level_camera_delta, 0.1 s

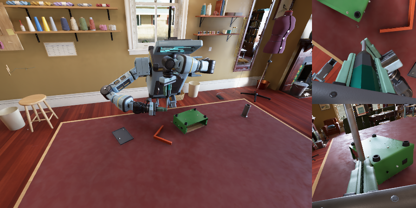R 70 565 876, 100 9 3, 3 0 -100, 2. L 78 429 876, 1 100 1, -75 1 -66, 31. Base. Camera 688, 0 51 86, 100 0 0

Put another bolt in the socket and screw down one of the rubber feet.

R501500500500500500515 L500500500500500501484 B500500500
